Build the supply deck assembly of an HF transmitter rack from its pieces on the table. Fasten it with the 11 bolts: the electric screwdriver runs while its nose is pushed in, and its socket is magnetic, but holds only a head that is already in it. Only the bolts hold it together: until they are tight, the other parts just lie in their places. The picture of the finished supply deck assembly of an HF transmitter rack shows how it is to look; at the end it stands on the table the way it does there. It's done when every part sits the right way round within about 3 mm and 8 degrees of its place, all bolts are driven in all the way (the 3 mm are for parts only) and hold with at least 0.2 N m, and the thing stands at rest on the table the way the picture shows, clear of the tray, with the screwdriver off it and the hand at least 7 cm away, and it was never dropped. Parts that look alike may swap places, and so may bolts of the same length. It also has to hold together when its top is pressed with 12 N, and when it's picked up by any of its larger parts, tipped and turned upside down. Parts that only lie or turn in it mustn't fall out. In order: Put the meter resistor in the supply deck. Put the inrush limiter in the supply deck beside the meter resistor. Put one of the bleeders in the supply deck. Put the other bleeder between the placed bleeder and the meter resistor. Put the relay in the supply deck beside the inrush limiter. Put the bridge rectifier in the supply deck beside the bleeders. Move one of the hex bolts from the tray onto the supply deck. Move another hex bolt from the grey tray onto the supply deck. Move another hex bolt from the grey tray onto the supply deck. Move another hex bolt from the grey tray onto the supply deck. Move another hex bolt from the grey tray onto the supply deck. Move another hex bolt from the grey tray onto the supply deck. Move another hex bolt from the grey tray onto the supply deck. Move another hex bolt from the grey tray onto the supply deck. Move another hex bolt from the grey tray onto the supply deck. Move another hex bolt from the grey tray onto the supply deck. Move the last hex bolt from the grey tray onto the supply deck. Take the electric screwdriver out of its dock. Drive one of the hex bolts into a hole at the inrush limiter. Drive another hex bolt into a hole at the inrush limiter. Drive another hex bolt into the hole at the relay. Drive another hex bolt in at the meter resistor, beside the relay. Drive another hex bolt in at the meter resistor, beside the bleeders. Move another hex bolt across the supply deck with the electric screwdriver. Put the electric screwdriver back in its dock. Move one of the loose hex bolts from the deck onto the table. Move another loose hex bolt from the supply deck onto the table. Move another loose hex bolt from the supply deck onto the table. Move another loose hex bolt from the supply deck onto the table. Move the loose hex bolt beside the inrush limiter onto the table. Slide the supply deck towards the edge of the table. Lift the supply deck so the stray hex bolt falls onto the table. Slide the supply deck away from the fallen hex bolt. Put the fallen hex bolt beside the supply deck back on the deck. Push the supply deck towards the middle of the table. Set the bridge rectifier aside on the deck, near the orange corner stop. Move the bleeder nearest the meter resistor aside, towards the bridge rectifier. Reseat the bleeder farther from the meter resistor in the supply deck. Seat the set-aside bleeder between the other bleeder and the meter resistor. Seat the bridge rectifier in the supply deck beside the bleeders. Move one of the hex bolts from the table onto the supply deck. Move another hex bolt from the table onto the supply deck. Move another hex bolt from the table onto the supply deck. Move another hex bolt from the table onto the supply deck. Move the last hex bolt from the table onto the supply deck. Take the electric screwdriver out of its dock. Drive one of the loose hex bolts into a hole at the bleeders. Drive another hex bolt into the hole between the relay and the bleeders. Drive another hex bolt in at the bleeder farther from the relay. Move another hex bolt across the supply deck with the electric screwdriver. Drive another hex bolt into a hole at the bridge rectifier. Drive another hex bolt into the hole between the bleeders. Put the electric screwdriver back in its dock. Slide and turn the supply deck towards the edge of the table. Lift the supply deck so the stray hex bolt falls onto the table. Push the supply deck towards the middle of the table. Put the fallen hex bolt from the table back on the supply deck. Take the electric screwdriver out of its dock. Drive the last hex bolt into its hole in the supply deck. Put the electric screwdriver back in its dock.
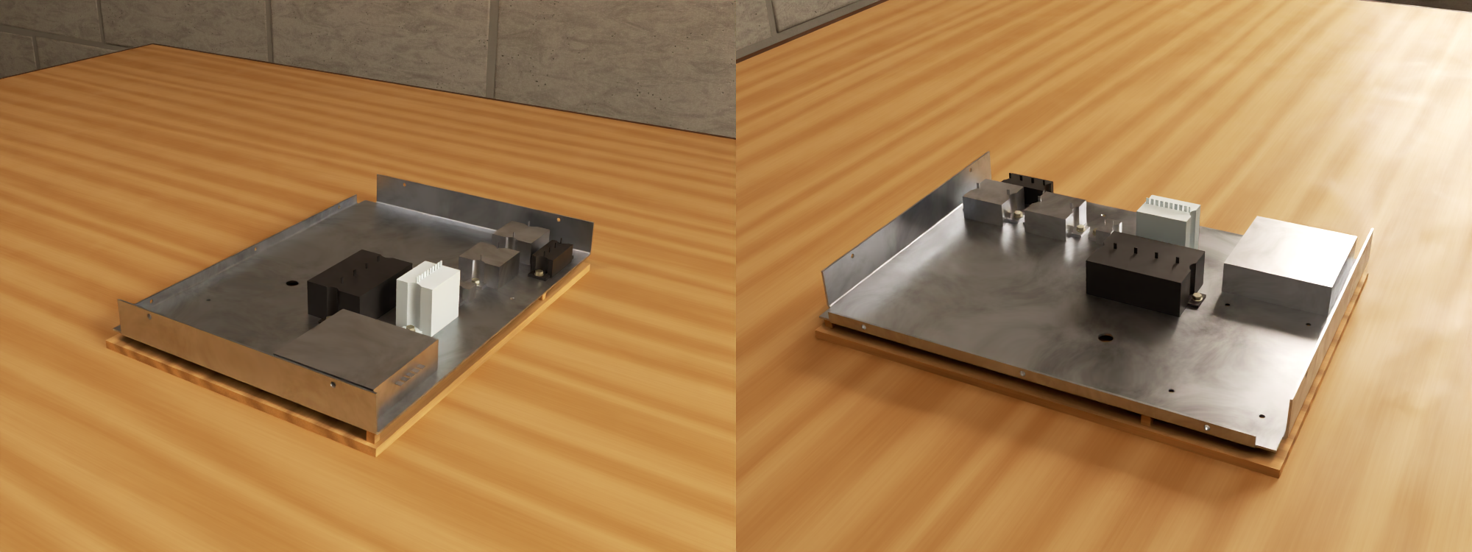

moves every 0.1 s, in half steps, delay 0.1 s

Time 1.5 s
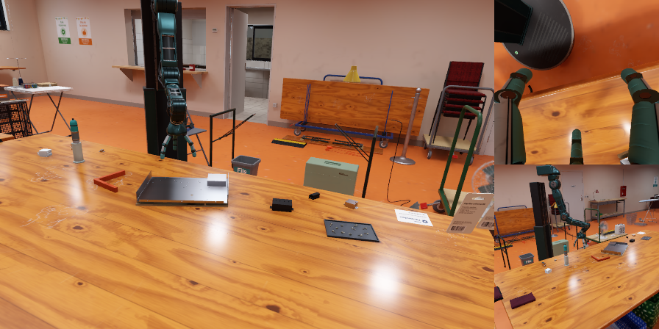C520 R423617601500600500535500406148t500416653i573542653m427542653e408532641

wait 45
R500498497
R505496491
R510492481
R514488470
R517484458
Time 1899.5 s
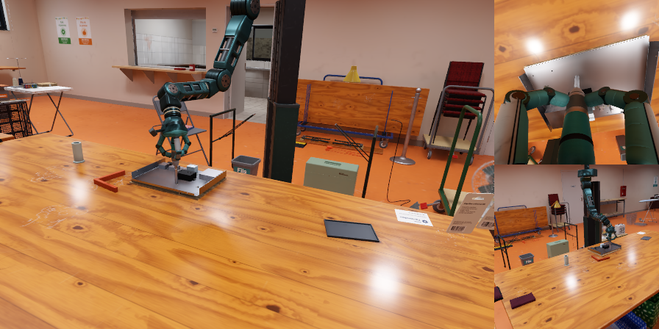C520 R439597522503600501462500592024t500479634i518511634m483510633e471529589

R502500499500500500500i484502492m514484485
Ri484502493m514484485
R500500500i484502493m514483485
Ri484502493m515483485
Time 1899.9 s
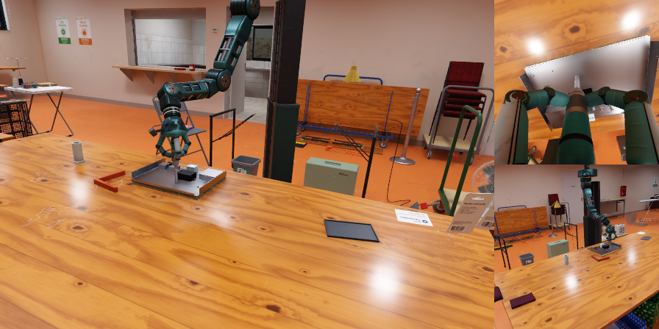C520 R439597522503600501462500592024t500479634i518511634m483510633e471529589

Ri484502493m514483485
Ri484502493m514484485
Ri484502493m514484485
Ri484502493m515483485
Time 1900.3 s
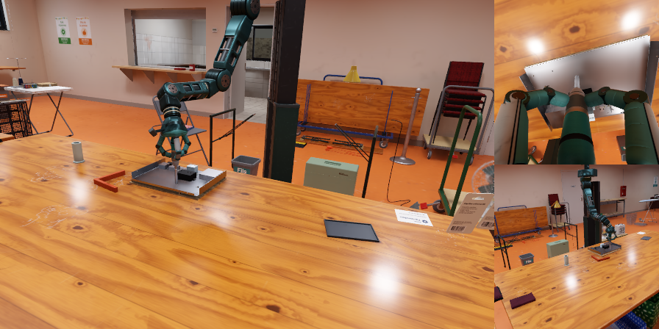C520 R439597522503600501462500592024t500479634i518511634m483510633e471529589

Ri484502492m515483484
Ri484502493m514484485
Ri484502492m514484485
Ri484502493m514484485
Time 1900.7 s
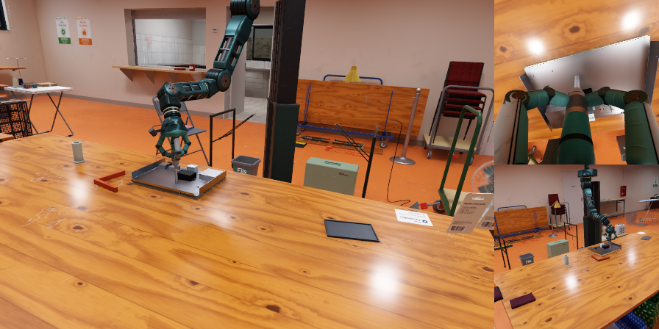C520 R439597522503600501462500592024t500479634i518511634m483510633e471529589

Ri484502493m515483485
Ri484502493m515484485
Ri484502493m514484485
Ri484502492m514484485
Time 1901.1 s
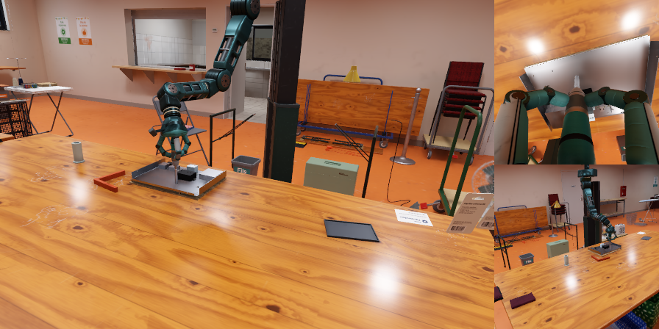C520 R439597522503600501462500592024t500479634i518511634m483510633e471529589

Ri484501492m515484484
Rt500511493i484501493m515484485
Ri484501492m514484485
Ri484501492m514484485
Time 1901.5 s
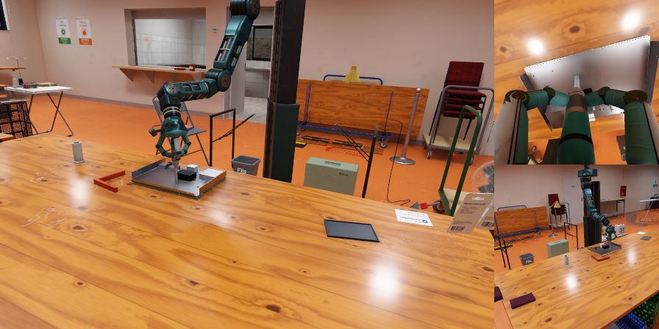C520 R439597522503600501462500592024t500479634i518511634m483510633e471529589

Ri484501492m514484484
Ri484501492m514484485
Ri484501492m514484485
Ri484501492m514484485
Ri484501492m514484485
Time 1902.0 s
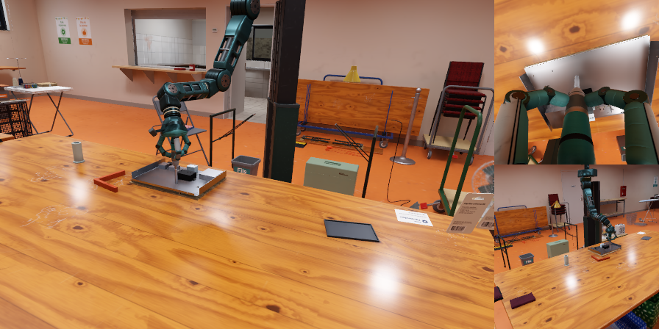C520 R439597522503600501462500592024t500479634i518511634m483510633e471529589

Ri484501492m514484485
Ri484501492m514484485
Ri484501492m514484485
Ri484501492m514484485
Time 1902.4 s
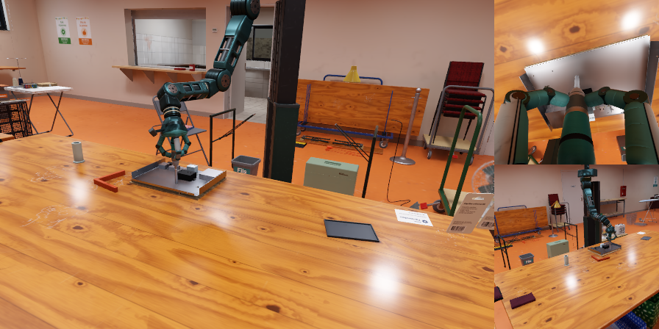C520 R439597522503600501462500592024t500479634i518511634m483510633e471529589

Ri484501492m514484485
Ri484501492m514484485
Ri484501492m514484485
Ri484501492m514484485
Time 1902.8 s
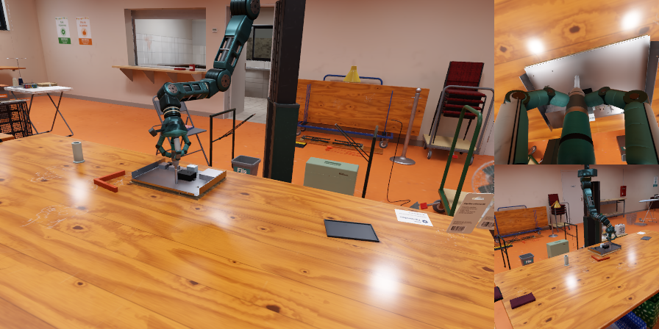C520 R439597522503600501462500592024t500479634i518511634m483510633e471529589

Ri484501492m514484485
Ri484501492m514484485
R500498500i484501492m514484485
R498494501i484501492m514484485
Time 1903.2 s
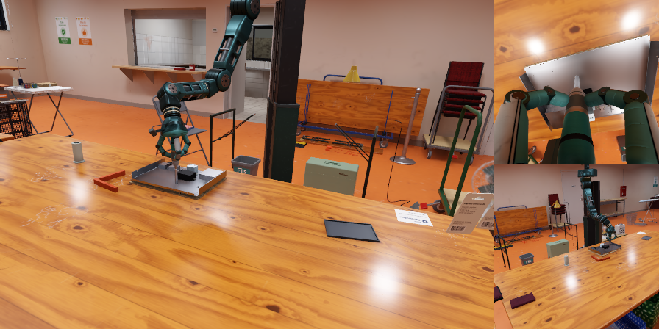C520 R439597522503600501462500592024t500479634i518511634m483510633e471529589

R498484501i484501492m514484485
R498472504i484501492m514484485
R499462511i484501492m514484485
R496458524i484501492m514484485
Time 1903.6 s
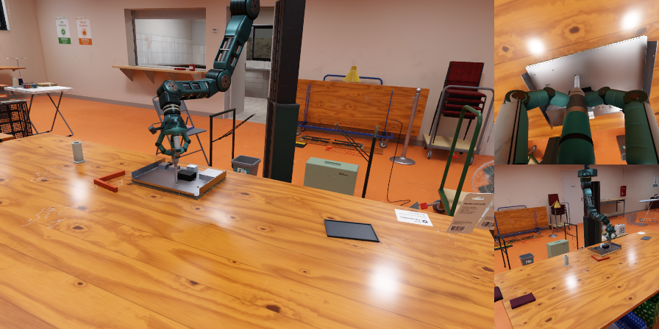C520 R439594523503600501462500592024t500479634i518511634m483510633e472530589

R492462543i484501492m514484485
R486470564i484501492m514484485
R482484585i484501492m514484485
R479492600i484501492m514484485
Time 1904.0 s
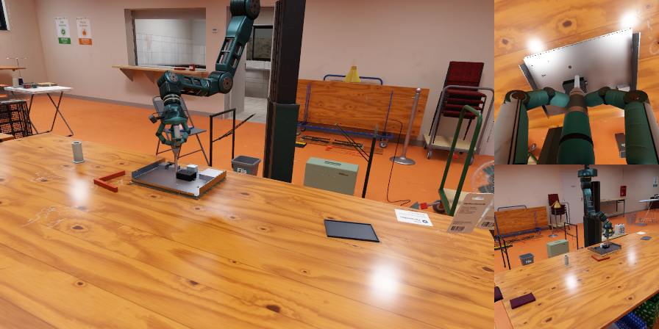C520 R437587531503600501462500592024t500479634i518511634m483510633e474532595

R474498610i484501492m514484485
R473502608i484501492m514484485
R475508599i484501492m514484485
R481512581i484501492m514484485
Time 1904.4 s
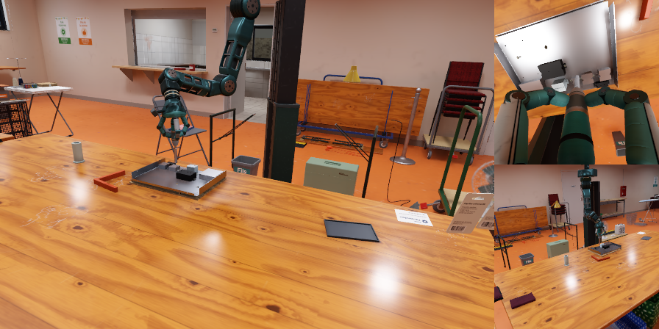C520 R432586553503600500462501593024t500479634i518511634m483510633e477536607

R485516557i484501492m514484485
R489518537i484501492m514484485
R495518519i484501492m514484485
R498516507i484501491m514484485
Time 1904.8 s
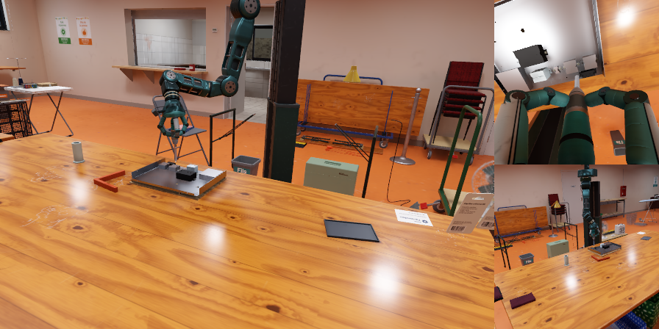C520 R429589566503600501462501592024t500479634i518511634m483510633e479537611

R498508501i484501491m514484485
Ri484501491m514484485
Ri484501491m514484485
Ri484501491m514484485
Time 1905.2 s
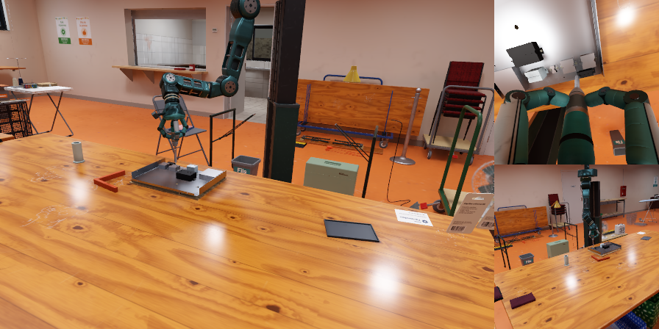C520 R429591567503600501462500592024t500479634i518511634m483510633e479537612

Ri484501491m514484485
Ri484501491m514484485
Ri484501491m514484485
Ri484501491m514484485
Ri483501491m514484485
Ri483501491m514484485
Ri483500491m514484485
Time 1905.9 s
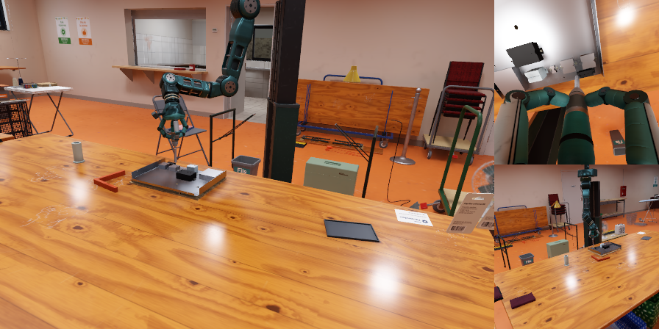C520 R429591567503600501462500592024t500479634i518511634m483510633e479537612

Ri483500491m514484485
R500500500i483500491m514484485
R498504501i483500491m514484485
R498508501i483500491m514484485
R497510503i483500491m514484485
R497508503i483500491m514484485
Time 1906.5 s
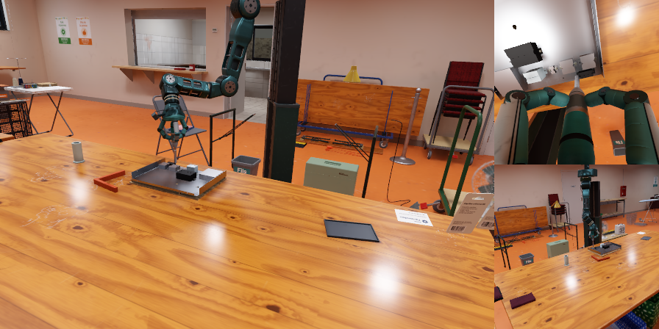C520 R429593567503600501462500592024t500479634i518511634m483510633e479537612

Ri483500491m514484485
Ri483500491m514484485
Ri483500491m514484485
Ri483500491m514484485
Ri483500491m514484485
Ri483500491m514484485
R501500502i483500491m514484485
R503502500i483500491m514484485
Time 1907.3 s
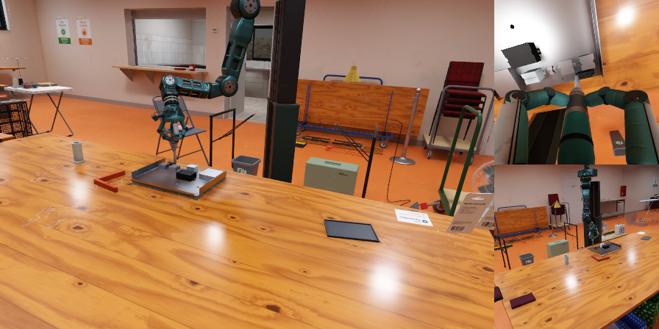C520 R428594568503600501462500592024t500479634i518511634m483510633e479537612

Ri483500491m514484486
R503502500i483500491m514484486
R503502500i483500491m514485486
Ri483500491m514485486
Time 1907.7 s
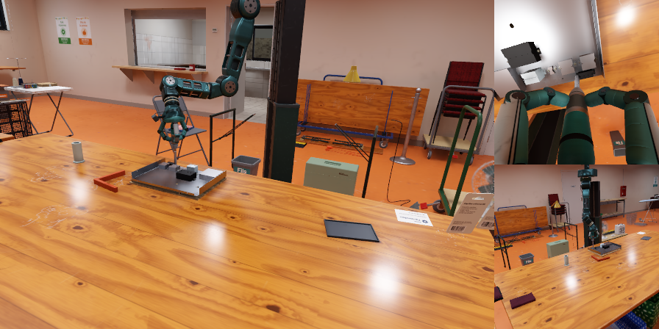C520 R429594568503600501462500592024t500479634i518511634m483510633e479537612

Ri483500491m514485486
Ri483500491m514485486
Ri483500491m514485486
Ri483500491m514485486
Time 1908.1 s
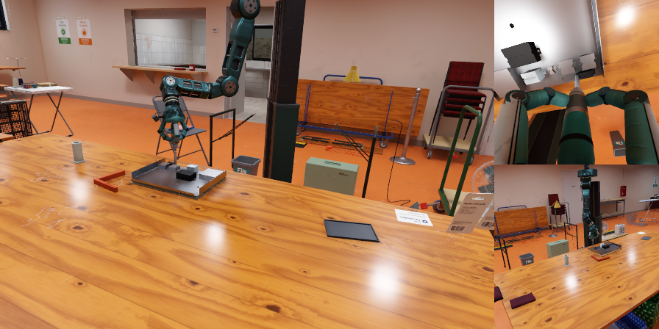C520 R429594568503600501462500592024t500479634i518511634m483510633e480537612

Ri483500491m514485486
Ri483500491m514485486
Ri483500491m514485486
Ri483500491m514485486
Ri483500491m514485486
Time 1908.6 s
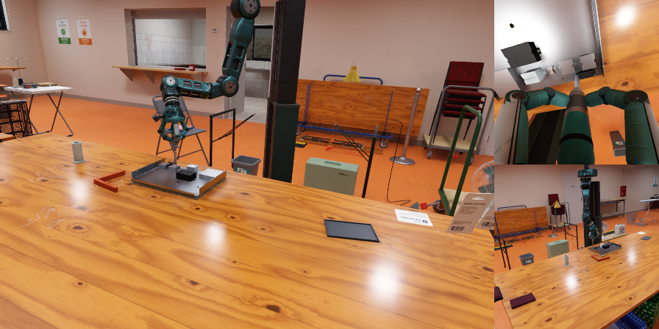C520 R429594568503600501462500592024t500479634i518511634m483510633e480537612

Ri483500491m514485486
Ri483500491m514485486
R498500501i483500491m514485486
R497500500i483500491m514485486
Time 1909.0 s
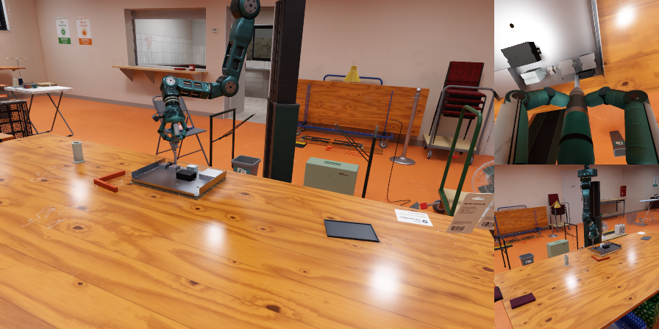C520 R429594568503600501462500592024t500479634i518511634m483510633e480537612

R497500500i483500491m514485486
R496500501i483500491m514485486
R496502501i483500491m514485486
Ri483500491m514485486
